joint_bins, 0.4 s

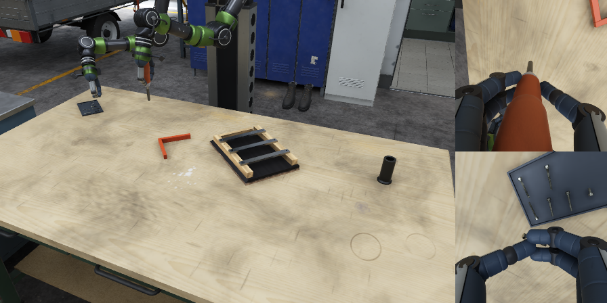R joints 33 11 85 47 -81 112, 538 -397 69, 8 16 -98, -81 -56 -16, 0, tips 0 -4 128, 12 4 130, -12 5 130. L joints -28 33 82 -11 -92 -140, 595 -71 227, -23 -17 -96, 95 18 -26, 19, tips 0 17 145, 12 -20 146, -12 -19 147. Torso joints 658. Base. Camera 1759 776 764, -78 -33 -53, -39 92 0

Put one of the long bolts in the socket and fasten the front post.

115 123 136 142 113 103 0 128 128 128 128 128 128 128 128 128 141 136 103 150 117 162 10 128 128 128 128 128 128 128 128 128 128 128 128 128
